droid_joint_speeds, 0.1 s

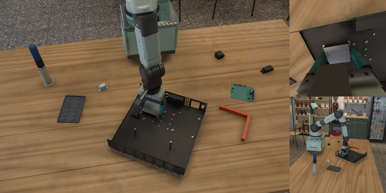R joints 9 52 7 117 -27 12 -126, 408 -53 41, -1 0 -100, 53 85 0, 81. Camera 1050 -164 892, -64 8 -76, 15 99 -2

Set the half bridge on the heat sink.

[0.05, -0.21, 0.09, 0.10, 0.02, 0.12, 0.00, 0.14]
